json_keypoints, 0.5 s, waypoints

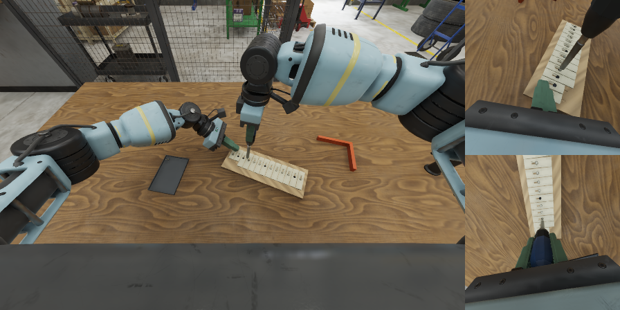R 521 -56 920, 0 0 -100, -96 29 0, 28. L 566 -11 791, -14 -76 -64, -98 19 0, 0. Base. Head 0 55. Camera 197 0 1267, 57 0 -82, 0 -100 0
{"right": {"points": [520.6, -56.4, 1039.7, 544.1, -63.1, 919.8, 497.7, -49.1, 919.7]}, "left": {"points": [582.7, 79.4, 867.7, 555.8, -9.5, 791.1, 575.5, -13.2, 791.2]}, "base": [0.0, 0.0, 0.000], "head": [-0.001, 0.959]}

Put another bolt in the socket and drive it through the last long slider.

{"right": {"points": [518.6, -60.5, 1036.9, 528.5, -63.1, 916.9, 509.3, -57.3, 916.9]}, "left": {"points": [582.4, 79.6, 865.0, 554.8, -9.1, 788.2, 575.5, -13.0, 788.3]}, "base": [-0.1, 0.1, 0.000]}
